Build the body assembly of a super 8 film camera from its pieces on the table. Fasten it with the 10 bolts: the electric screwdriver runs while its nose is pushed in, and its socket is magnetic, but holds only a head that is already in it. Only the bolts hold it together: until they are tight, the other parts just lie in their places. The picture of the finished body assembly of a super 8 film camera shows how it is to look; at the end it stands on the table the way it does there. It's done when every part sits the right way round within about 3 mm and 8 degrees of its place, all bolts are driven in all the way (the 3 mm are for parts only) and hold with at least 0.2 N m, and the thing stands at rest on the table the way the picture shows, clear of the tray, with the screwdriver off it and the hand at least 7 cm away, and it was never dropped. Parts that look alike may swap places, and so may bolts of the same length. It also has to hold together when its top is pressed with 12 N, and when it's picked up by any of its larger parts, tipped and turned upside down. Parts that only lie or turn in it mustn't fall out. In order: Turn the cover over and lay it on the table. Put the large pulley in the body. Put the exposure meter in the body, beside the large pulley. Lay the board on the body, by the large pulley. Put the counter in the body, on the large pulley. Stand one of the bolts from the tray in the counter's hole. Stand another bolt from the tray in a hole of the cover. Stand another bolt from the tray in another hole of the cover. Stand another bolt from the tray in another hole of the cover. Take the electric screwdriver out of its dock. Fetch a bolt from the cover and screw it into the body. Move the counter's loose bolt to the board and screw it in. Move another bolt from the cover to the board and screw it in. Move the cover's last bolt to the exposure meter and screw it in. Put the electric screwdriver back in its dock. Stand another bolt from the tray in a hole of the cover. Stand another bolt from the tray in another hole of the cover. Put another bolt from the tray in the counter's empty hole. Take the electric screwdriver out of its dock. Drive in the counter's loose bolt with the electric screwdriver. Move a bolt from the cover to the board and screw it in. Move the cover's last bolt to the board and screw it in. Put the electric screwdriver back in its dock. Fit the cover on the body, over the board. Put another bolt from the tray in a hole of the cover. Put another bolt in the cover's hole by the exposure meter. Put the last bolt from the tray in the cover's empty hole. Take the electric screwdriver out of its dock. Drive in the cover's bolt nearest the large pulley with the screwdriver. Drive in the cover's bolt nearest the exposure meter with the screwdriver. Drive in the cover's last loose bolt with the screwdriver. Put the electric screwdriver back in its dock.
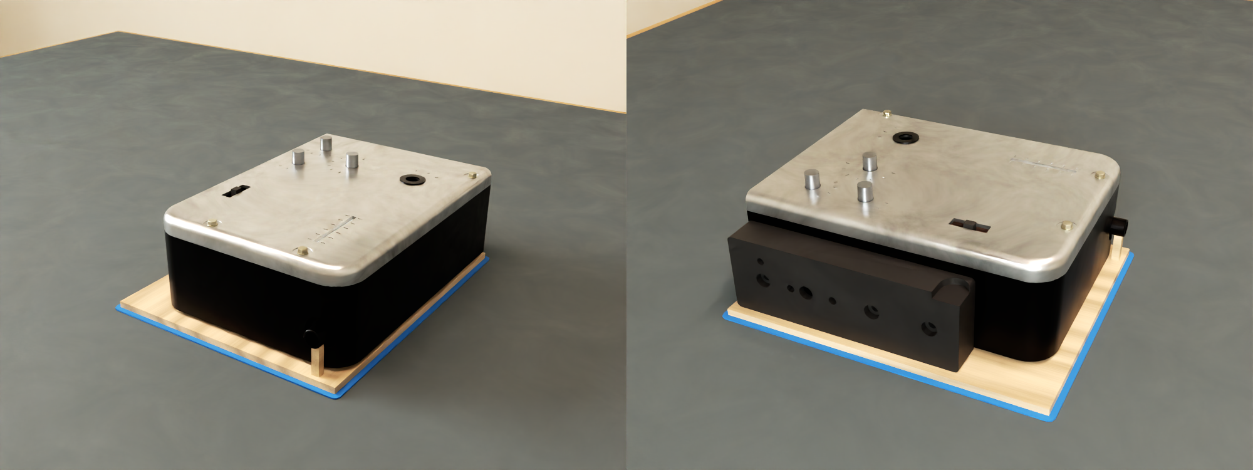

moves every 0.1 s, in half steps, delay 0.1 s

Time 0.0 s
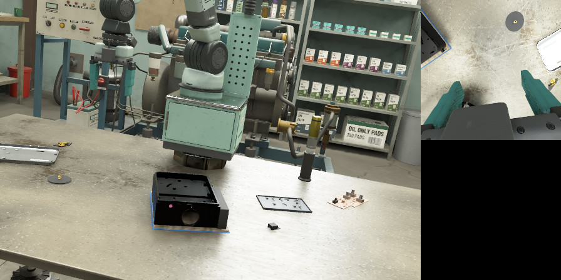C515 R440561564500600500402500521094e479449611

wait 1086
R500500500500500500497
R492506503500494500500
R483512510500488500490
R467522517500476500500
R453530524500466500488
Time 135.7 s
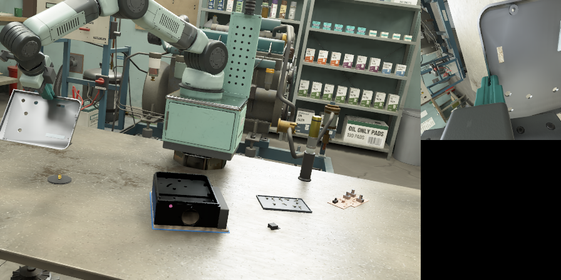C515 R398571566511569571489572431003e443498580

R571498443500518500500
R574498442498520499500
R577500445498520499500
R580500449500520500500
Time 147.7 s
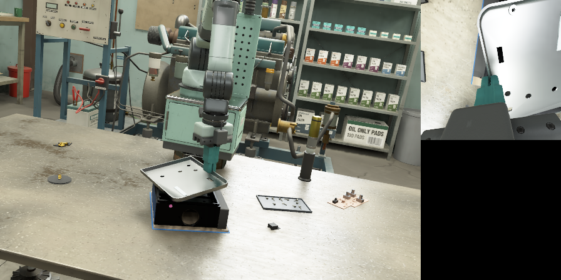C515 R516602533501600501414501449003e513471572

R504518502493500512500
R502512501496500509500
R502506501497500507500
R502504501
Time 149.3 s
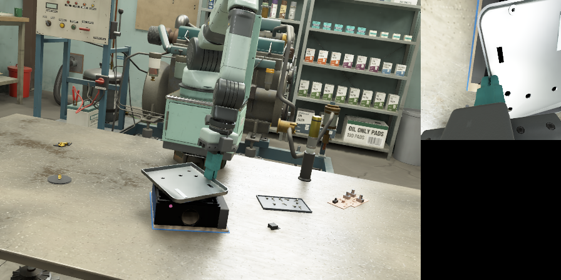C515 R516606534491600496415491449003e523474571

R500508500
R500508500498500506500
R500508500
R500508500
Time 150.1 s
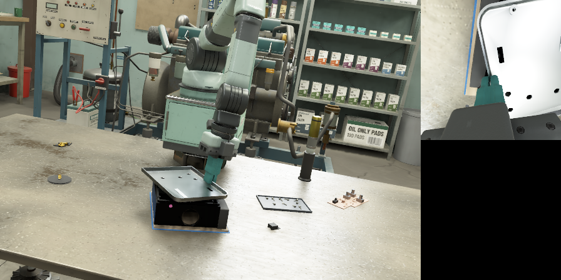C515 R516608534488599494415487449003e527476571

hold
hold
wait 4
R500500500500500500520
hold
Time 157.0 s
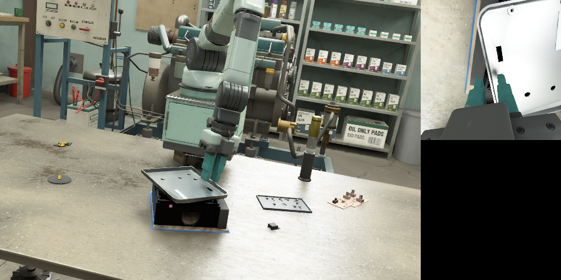C515 R516605534488599494415487449023e527474573

R493458501503504493500
R483458504504508484503
R469462507509514473500
R458466506512520462506
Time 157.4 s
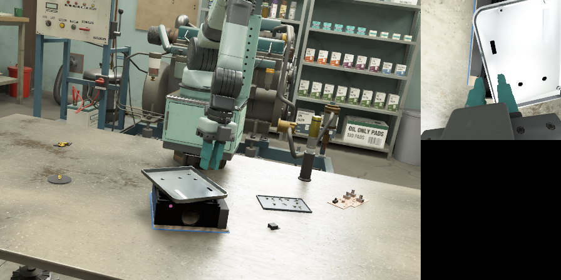C515 R512596535503600499410502456029e513467576

R450472505514524450500e351496505
R444476505514528441503
R444482505513530438500
R441484506510530439503
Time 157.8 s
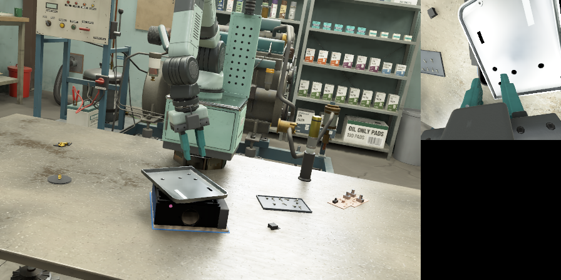C515 R502591536538592504411538474032e481468578

R438488504506530438500
R435492505505530435503
R435494505503530436500
R436494504500530437500
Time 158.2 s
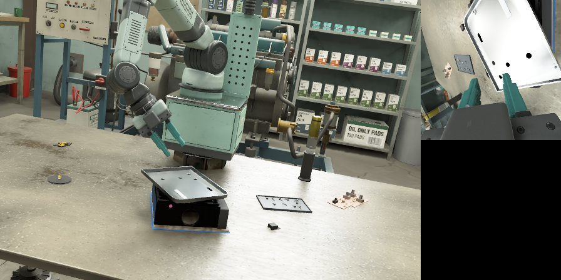C515 R488589537576565495435575494038e451482583

R433500505499530439500e397596535
R430508506498530438500
R436518504494528441500
R440530503493526445500
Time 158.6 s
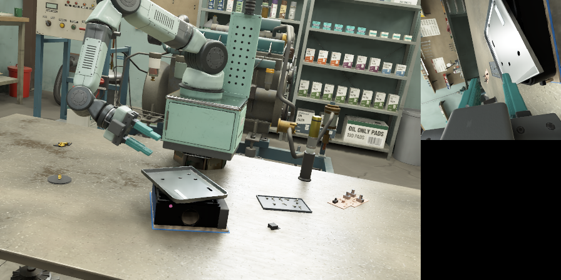C515 R474590537593526475474596502038e430504592

R451540503494522456500
R462546504496516468500
R477550503498510480500
R491552501
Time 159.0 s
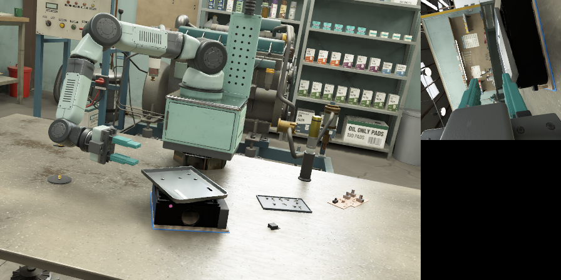C515 R465599538593501463499600500038e422527597

R500546500499502497500
R503536499
R502524501
R500512500
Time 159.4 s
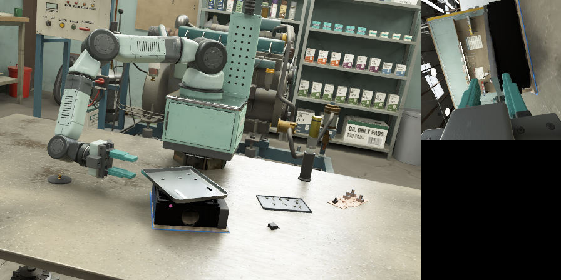C515 R465607538593499462500600500038e422535597

R500504500
R501502498
hold
hold
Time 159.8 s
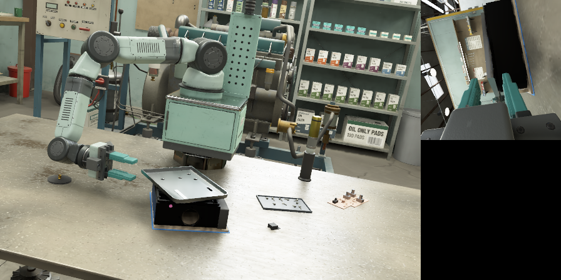C515 R465608538593500462500600500038e423536596

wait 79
R503500499
R507500499
R512500496
R518498494502500501500
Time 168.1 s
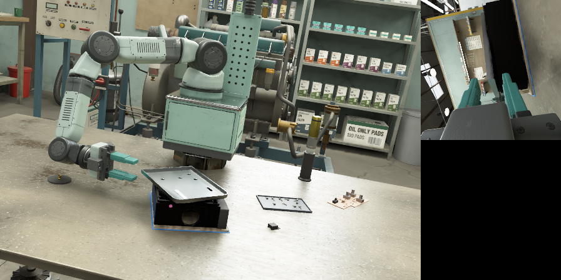C515 R466608537593500462500600500038e423536596

R525498493
R527498492
R525500491
R521500491
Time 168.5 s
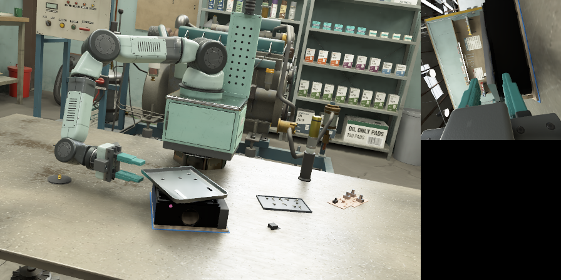C515 R472607535593500462500600501038e424534594

R514500493
R510498496
R505500498
R503500499
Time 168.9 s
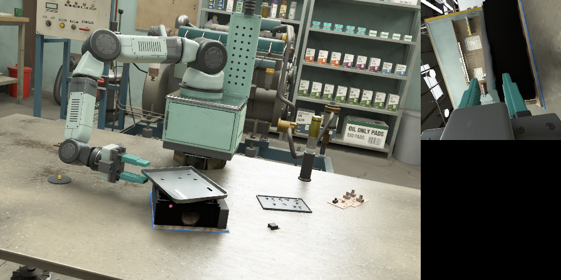C515 R474607534593500462500600501038e424534594

hold
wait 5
R500500500500500500463
hold
hold
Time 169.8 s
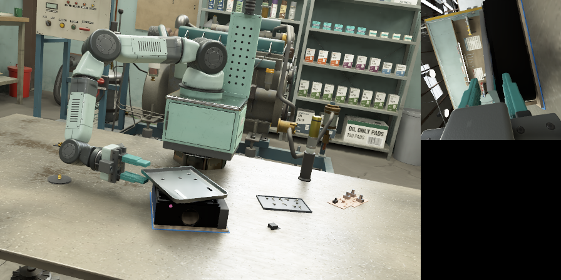C515 R474607534593500462500600501026e424534594

hold
hold
hold
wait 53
R500496500
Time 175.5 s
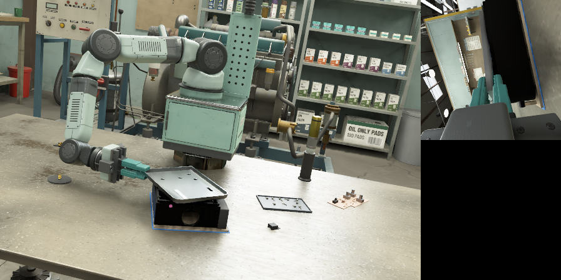C515 R474607534593501462500600500013e424534593

R500490500
R498480499
R493470501502500501500
R484458506504500506500
